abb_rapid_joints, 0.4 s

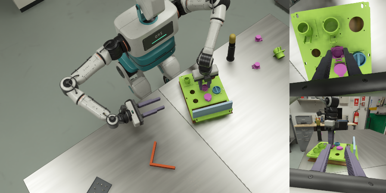R joints 97 85 -108 103 -3 59 -92, 439 -225 180, 22 97 -11, 96 -23 -14, 41. L joints 126 10 -128 89 -49 69 34, 456 60 70, -5 3 -100, 39 92 1, 34. Torso joints 207. Base. Camera 1211 -631 1663, -49 21 -85, 58 80 -14
T_ROB_R: MoveAbsJ [96.6,84.7,-108.3,102.9,-2.7,58.5,-91.7], vmax, fine, tool0;
T_ROB_R: g_MoveTo 40.7;
T_ROB_L: MoveAbsJ [125.5,10.0,-128.0,89.0,-48.9,68.6,34.3], vmax, fine, tool0;
T_ROB_L: g_MoveTo 34.2;
Set_torso [206.8];
Set_base [0.0,0.0,0.0];

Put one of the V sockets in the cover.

T_ROB_R: MoveAbsJ [96.6,84.7,-108.3,102.9,-2.8,58.5,-91.5], vmax, fine, tool0;
T_ROB_L: MoveAbsJ [126.8,11.5,-129.1,94.1,-52.0,63.1,37.3], vmax, fine, tool0;
T_ROB_L: g_MoveTo 22.3;
Set_base [0.0,0.1,0.0];
